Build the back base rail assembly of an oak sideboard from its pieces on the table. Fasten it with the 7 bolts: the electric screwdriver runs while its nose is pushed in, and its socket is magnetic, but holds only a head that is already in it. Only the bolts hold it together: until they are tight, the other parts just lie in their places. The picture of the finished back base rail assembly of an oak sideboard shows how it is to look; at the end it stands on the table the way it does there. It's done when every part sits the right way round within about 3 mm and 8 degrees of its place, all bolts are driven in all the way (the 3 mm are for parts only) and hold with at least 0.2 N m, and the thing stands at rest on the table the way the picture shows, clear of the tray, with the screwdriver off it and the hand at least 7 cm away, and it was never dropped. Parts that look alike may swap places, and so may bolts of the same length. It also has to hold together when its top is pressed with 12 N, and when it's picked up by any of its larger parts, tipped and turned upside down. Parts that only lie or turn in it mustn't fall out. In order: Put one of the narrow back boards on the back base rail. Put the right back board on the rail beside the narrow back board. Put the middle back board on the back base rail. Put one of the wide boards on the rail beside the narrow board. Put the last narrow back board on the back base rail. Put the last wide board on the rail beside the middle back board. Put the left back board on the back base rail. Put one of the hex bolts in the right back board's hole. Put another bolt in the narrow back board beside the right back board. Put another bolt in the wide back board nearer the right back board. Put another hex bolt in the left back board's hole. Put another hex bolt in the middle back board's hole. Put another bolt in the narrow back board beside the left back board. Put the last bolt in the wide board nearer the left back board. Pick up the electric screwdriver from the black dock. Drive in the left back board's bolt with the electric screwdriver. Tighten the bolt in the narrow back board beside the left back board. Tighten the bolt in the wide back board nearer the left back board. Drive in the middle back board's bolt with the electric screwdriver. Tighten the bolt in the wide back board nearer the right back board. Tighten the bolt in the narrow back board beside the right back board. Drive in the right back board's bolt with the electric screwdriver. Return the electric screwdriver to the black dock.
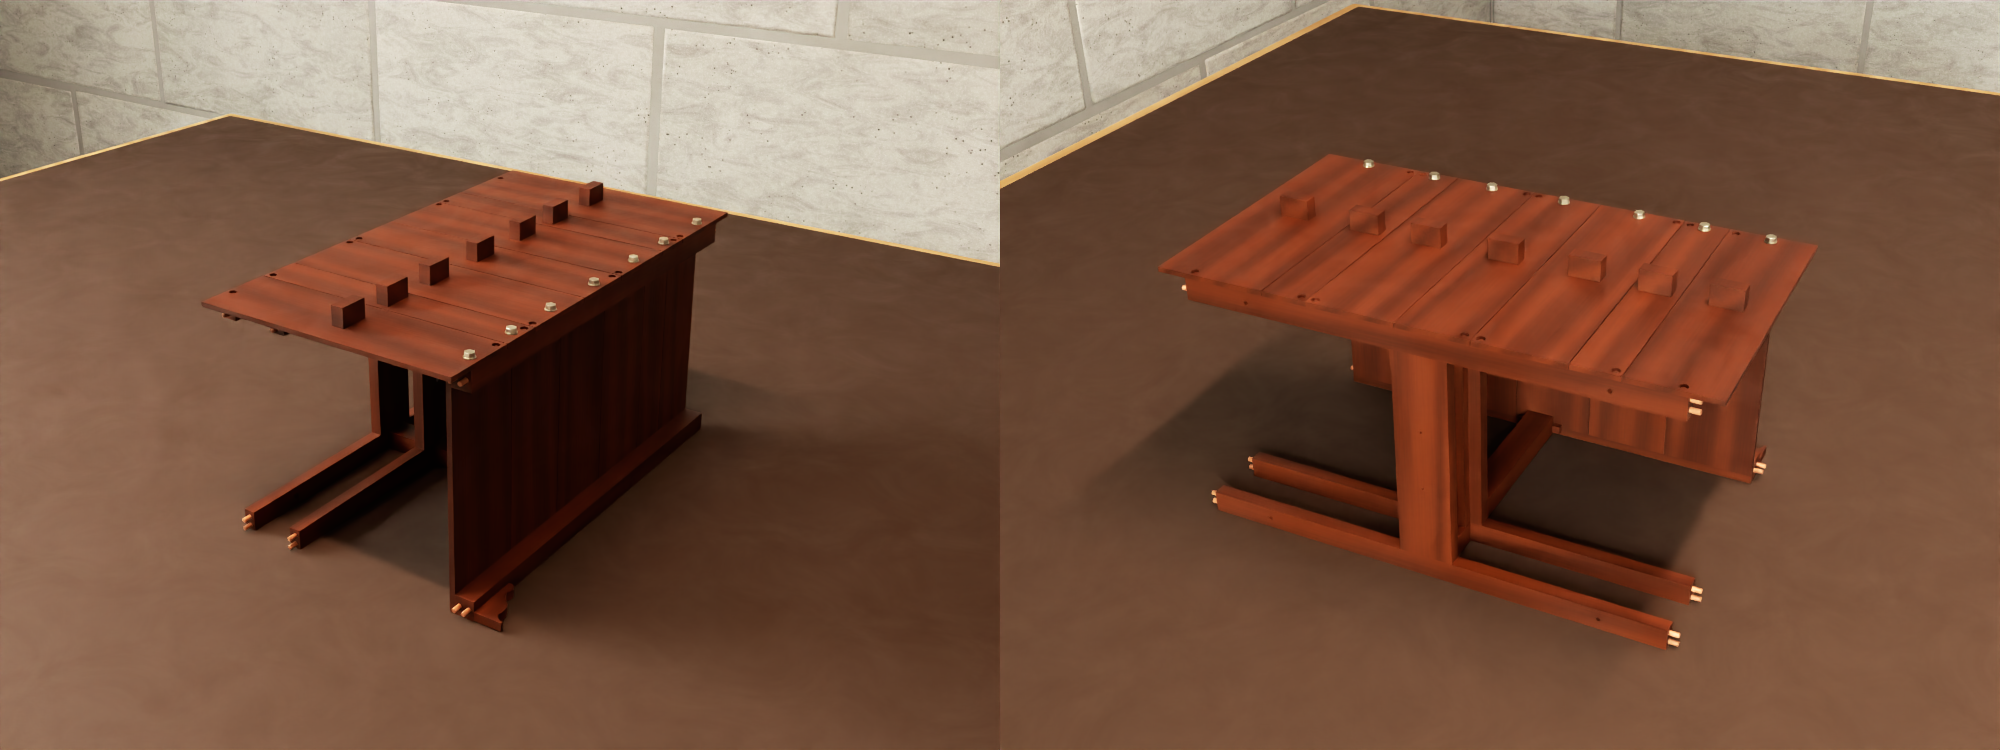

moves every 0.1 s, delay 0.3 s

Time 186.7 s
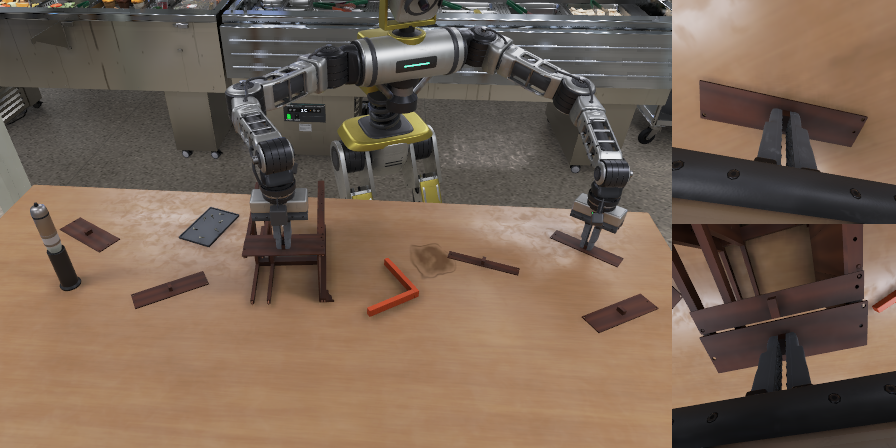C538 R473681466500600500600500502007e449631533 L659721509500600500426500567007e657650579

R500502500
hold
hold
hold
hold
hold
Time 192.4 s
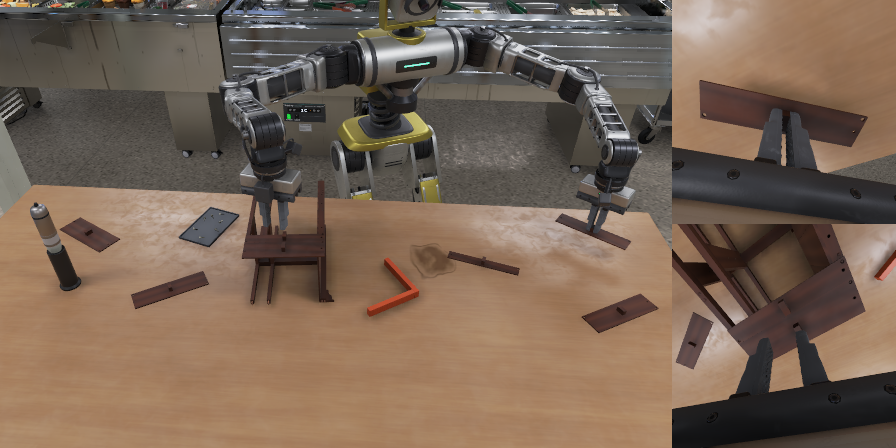C538 R468670470500600500593500463027e445629538 L659707509500600500426500567007e660644581

R497498503501506500500
hold
R500499500500501500500
hold
hold
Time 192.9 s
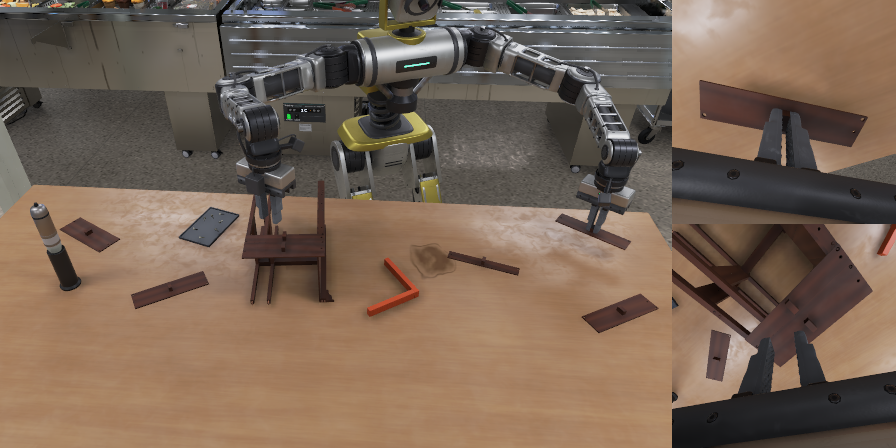C538 R466668473500600501585500447024e444629539 L659707509500600500426500567007e660644581

hold
hold
R502501499 L501500501 B498500506
R508501496500498500500 L506500506500498500500 B493500518
R519500491500496500500e512495489 L514500515500496500500 B487500533
R528498488500495500500 L521500523500495500500 B481499546
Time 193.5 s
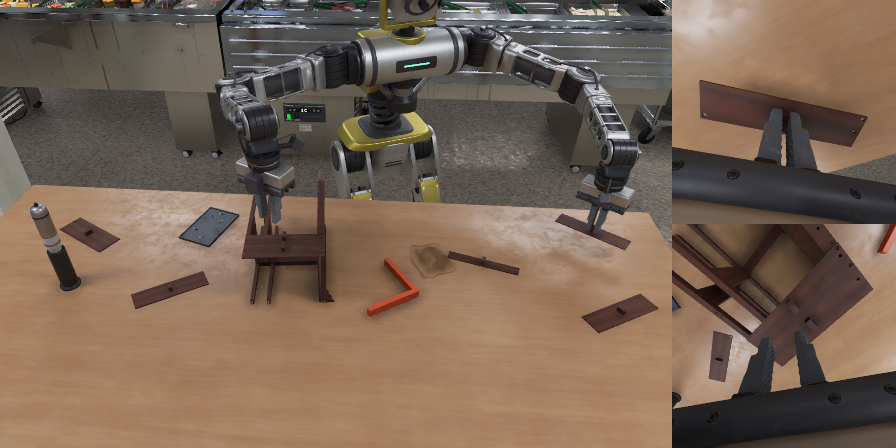C538 R467668472500600500585500447024e444629539 L659707510500600500426500567007e660644582

R532498488500494500500 L521499525500494501500 B476499557
R529500491500495500500 L517499524500494501500 B473498565
R525500494499496500500 L513500521500496500500 B472498570
R519500496499497500500 L509500516500497500500 B471498572
R511500499500498500500 L505500510500498500500e503496509 B471498571
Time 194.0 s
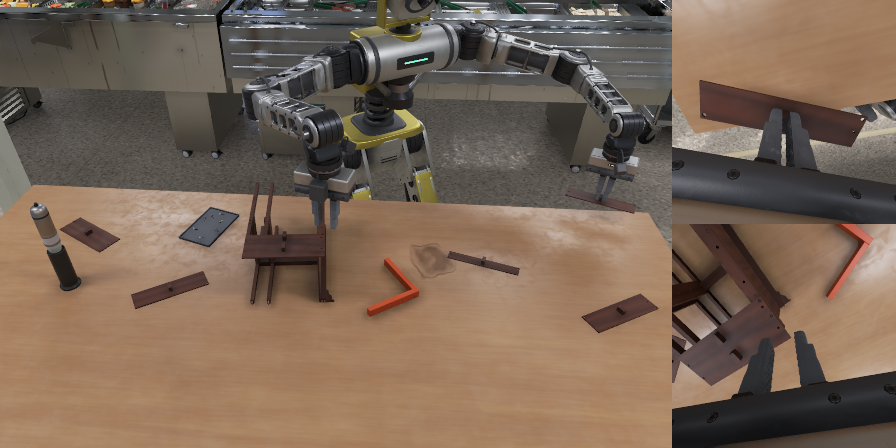C538 R506668467500600501596500472024e467627525 L681707555500600500410500544007e666644625

R502500500 L500500503 B473498566
R493500499500501500500 L497499494500501500500 B477499558
R485500498500503500500 L496499486500503500500 B481499548
R478501498500504500500e480498503 L495500479501504500500 B486499536
R471501498500504499500 L494500473501505500500e499501475 B492500521
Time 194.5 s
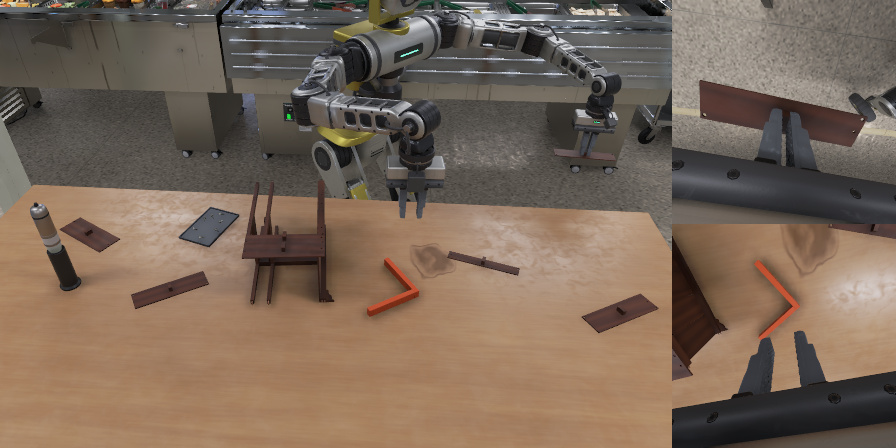C538 R544668475499600501600501500024e491627521 L688707609500600500401500517007e655643673

R467501496500505499500e472501505 L493501468500505499500 B499500509
R470501497500505500500 L494501472500505500500e498504477 B509500509
R486500499e489498503 L497498486 B521500519
R508502500500499501500 L502503506500499500500 B533501533
R525498501500496501500 L506501520500496500500 B544502545
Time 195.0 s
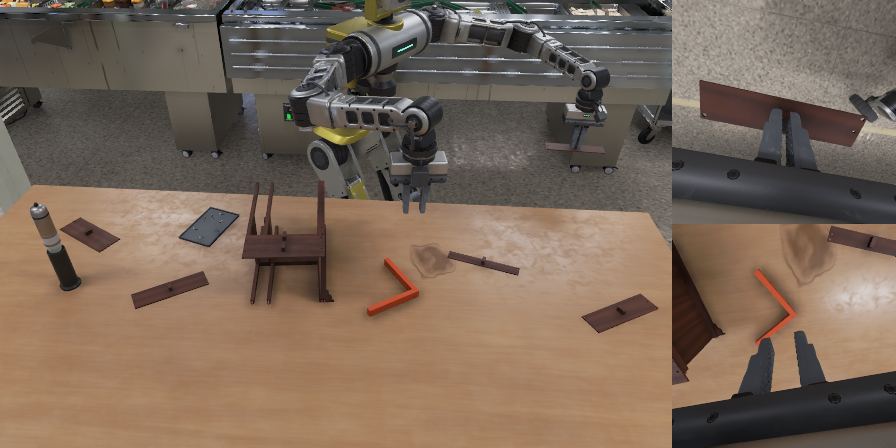C538 R541667477501600500600499500024e486628522 L685707610500600500402500518007e650643672

R529500503500495501500 L505501525500495501500 B552503553
R525501503500496500500 L502501523500495501500 B558503559
R519500503500497500500 L500501518500496500500e498496515 B562504563
R513500503500498500500 L499501512500498500500 B563504563
R507501503 L499501506 B560503561
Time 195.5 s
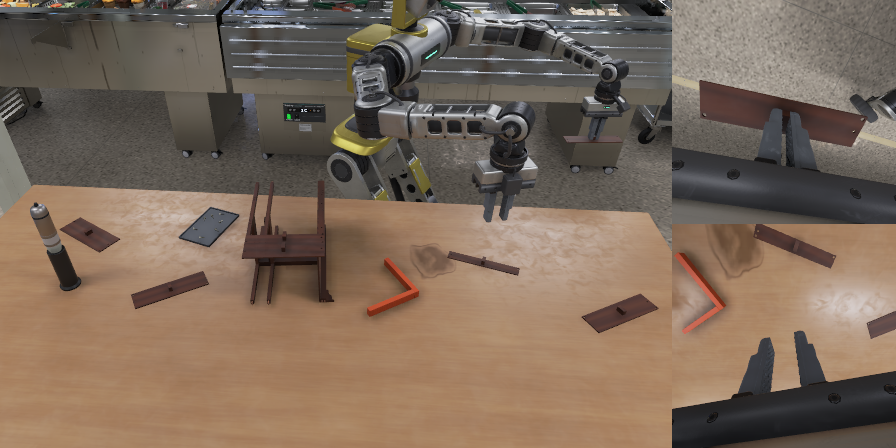C538 R598668469500600500598500522024e536627502 L709707631500600500400500495007e662644685

R499501500 L500500500 B555503556
R492499497500501500500 L501498494500501500500 B547503549
R487498495500502500500 L503499488500502500500 B538502539
R481499492500503499500 L504499482500504500500 B526501527
R475499487500505499500 L505498476500505499500 B514500514
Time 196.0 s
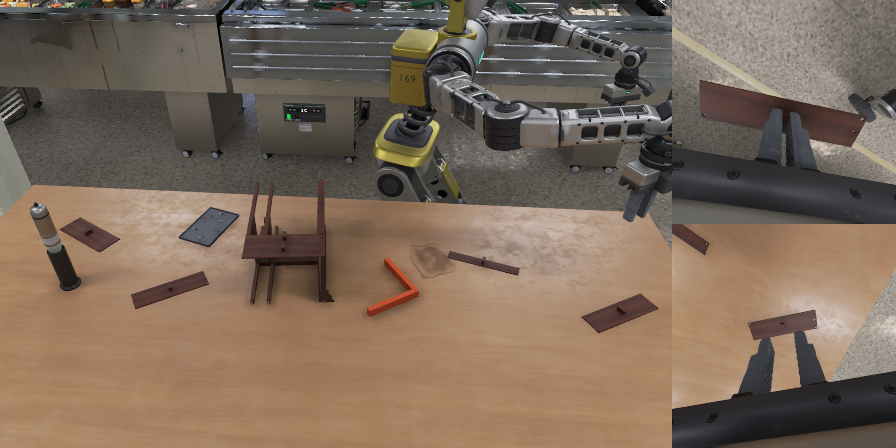C538 R664668471499600500590501544024e595626489 L733707655500600500404500471007e675643697

R472499485500506500500 L505498472500505499500
R475499487500505500500 L505499475500505499500
R483500491500503500500 L504500483
R492500496 L502500492500501500500
R497500499 L501500496500501500500
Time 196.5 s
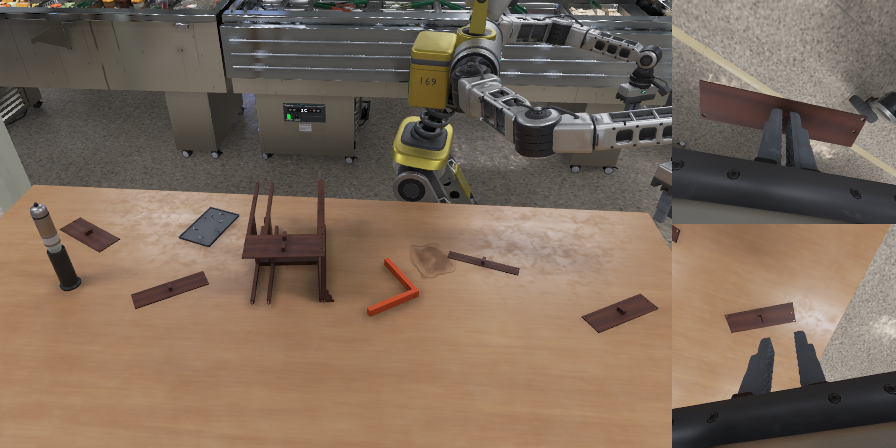C538 R666668467500600500591500541024e598627485 L741707648500600500403500475007e682644690

hold
hold
hold
hold
hold
L500500500
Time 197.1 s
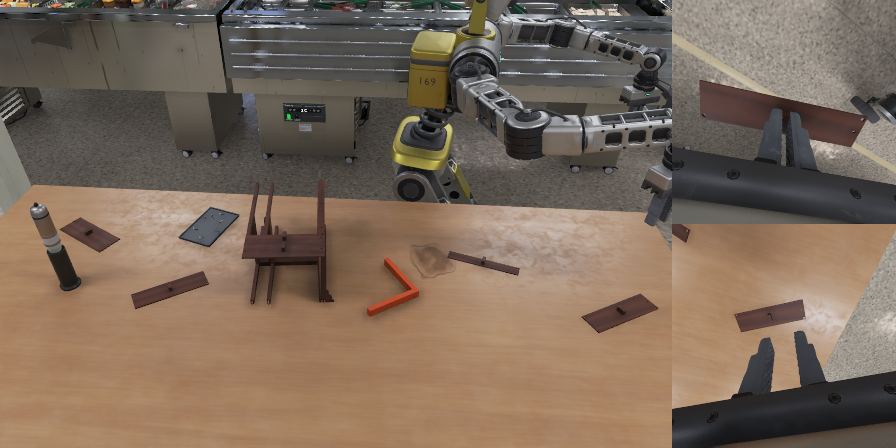C538 R664668466499600500591500541024e596627485 L742707646500600500403500476007e683644688

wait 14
R499504499
R498509497
R496518494
R495526492
R494535489
R494541487
R494544486
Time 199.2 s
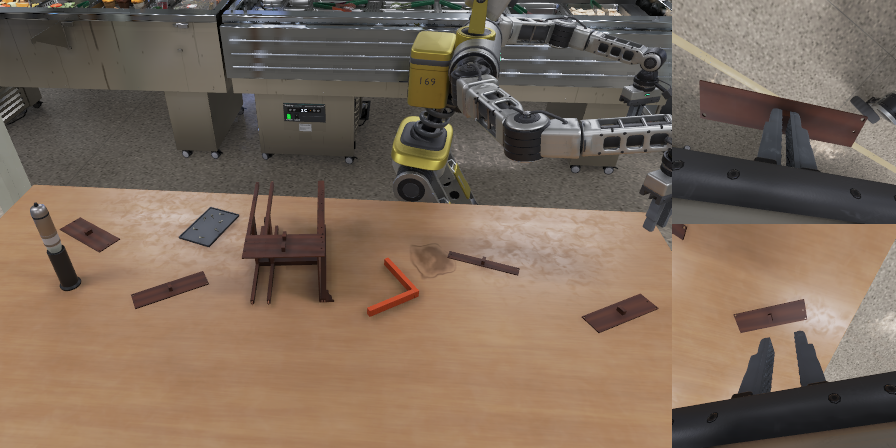C538 R663674464499600500591501541024e594630484 L742707646500600500403500476007e683644687

R494545486500501500500
R494545488
R494542490
R495535491
R496527493499500499500e502504501
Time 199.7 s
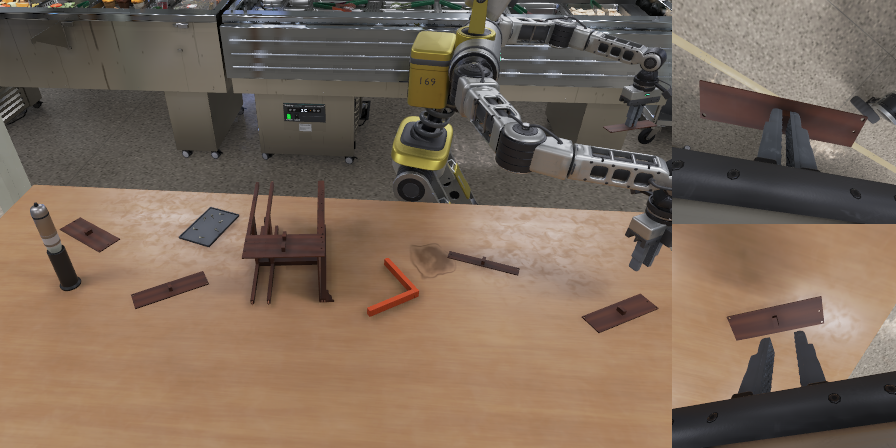C538 R660697457499600501592501540024e594636484 L742707646500600500403500476007e683644687

R498518497
R499511499
R500507500
R500504500
hold
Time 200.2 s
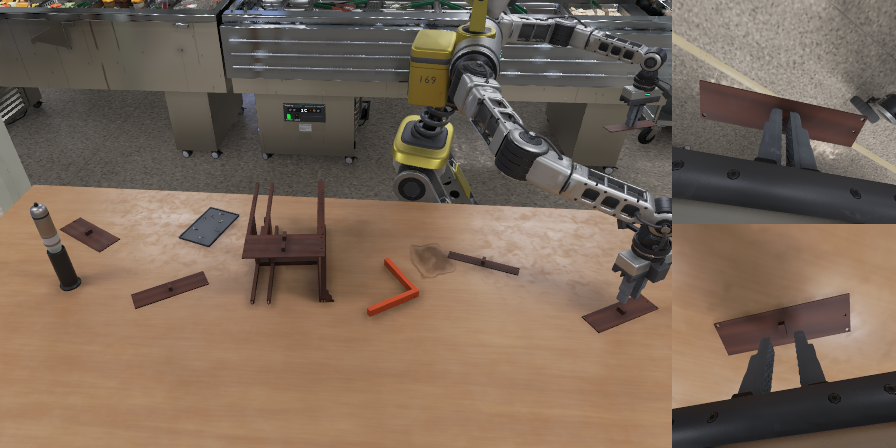C538 R657712454500600500592500540024e595639484 L742707646500600500403500476007e683644687

hold
hold
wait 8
R500501499
R500504499
R500509500
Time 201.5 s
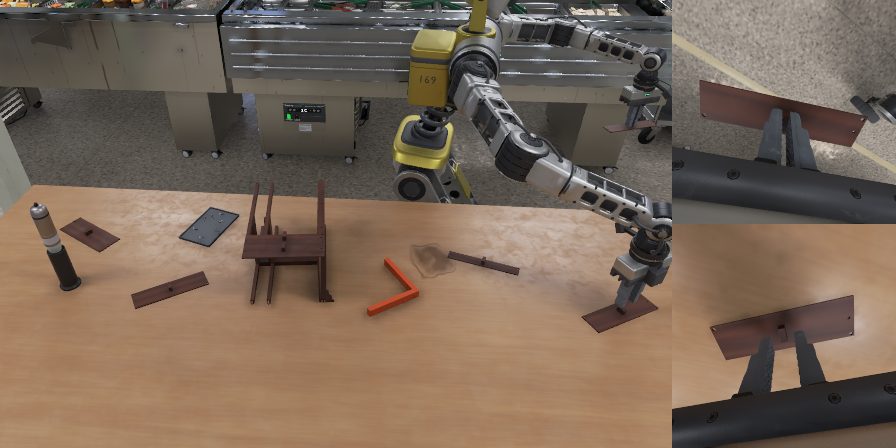C538 R657714454500600500592500540024e595640484 L742707646500600500403500476007e683644687

R500513500
R500514500
R500511500
R499508500
hold
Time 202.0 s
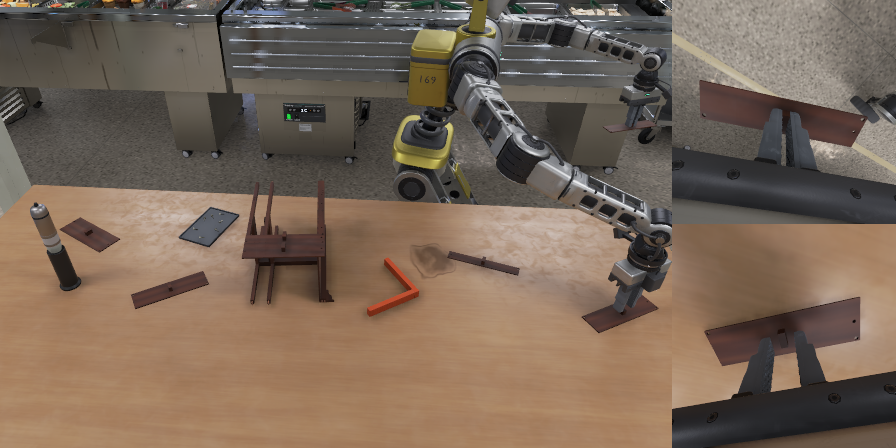C538 R657719454500600500592500540024e597642485 L742707646500600500403500476007e683644687

R500501500
R500500500500501499476
hold
R500500500501500500500
hold
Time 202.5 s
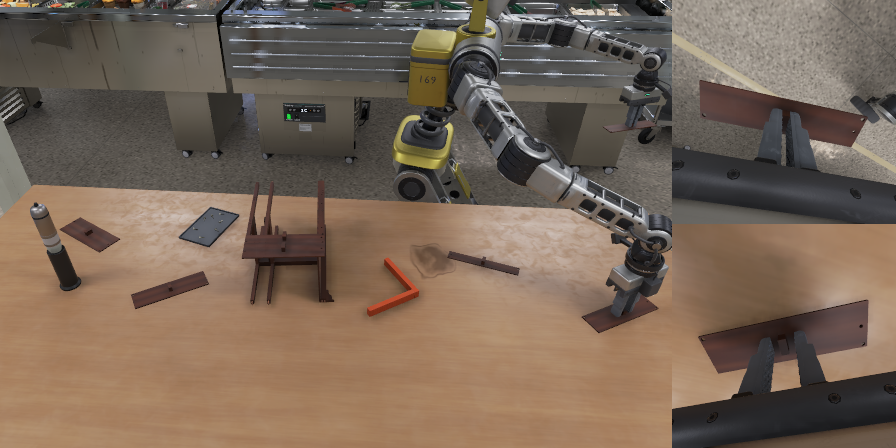C538 R657721453500600500592500539012e597643485 L742707646500600500403500476007e683644687

hold
hold
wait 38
R500498500
R500491500
R501484501500499500500
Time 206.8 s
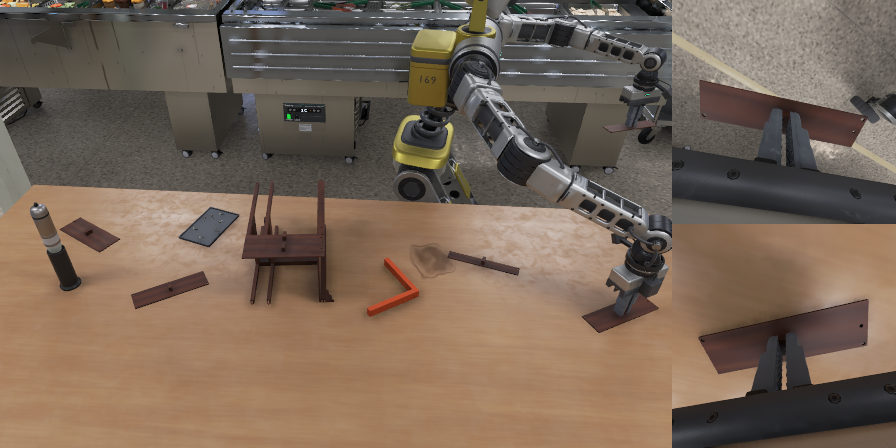C538 R657721453500600500592500539007e597643485 L742707646500600500403500476007e683644687

R502480505500498500500
R503478509500495500500
R505475517500491500500
R507473525500487501500
R511471533500484501500
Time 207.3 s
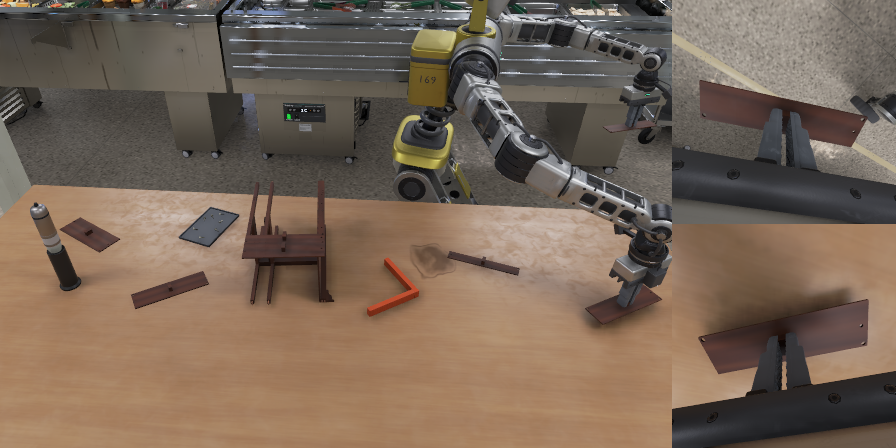C538 R658712456501600500590499543007e594640484 L742707646500600500403500476007e683644687

R513471538500482500500
R513472538500480500500
R513472537501480500500e507491501
R514470537501481501500 Le500500500
R513469537500481501500e513491501
